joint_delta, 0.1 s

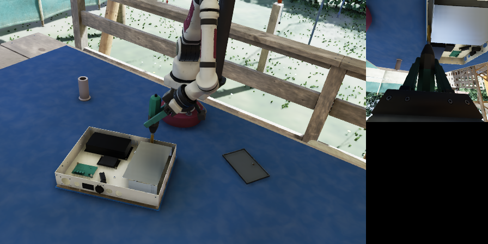R joints -42 22 132 -65 68 132, 267 40 142, 20 -64 -74, 95 31 0, 34. Camera 969 546 768, -71 -39 -58, -54 84 9

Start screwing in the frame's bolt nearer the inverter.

R503496500507493496466
